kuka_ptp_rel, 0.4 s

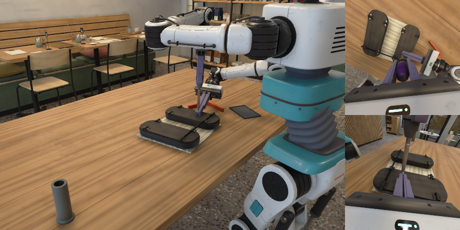R joints 54 -4 -56 30 107 -84 75, 445 122 59, -45 78 -44, 87 50 0, 2. L joints 88 35 -82 105 90 -97 -57, 437 132 217, 1 1 -100, 80 -60 0, 32. Torso joints 377. Base. Camera -483 880 565, 76 -51 -40, -55 -83 0

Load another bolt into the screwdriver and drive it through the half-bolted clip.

R: PTP_REL {A1 -0.15, A2 0.25, A3 -0.01, A4 0.61, A5 -0.03, A6 0.09, A7 0.31}
R: GRIP(0.0)
L: PTP_REL {A1 -0.63, A2 0.03, A3 -0.36, A4 -0.22, A5 -0.72, A6 0.57, A7 -0.33}
L: GRIP(0.0)
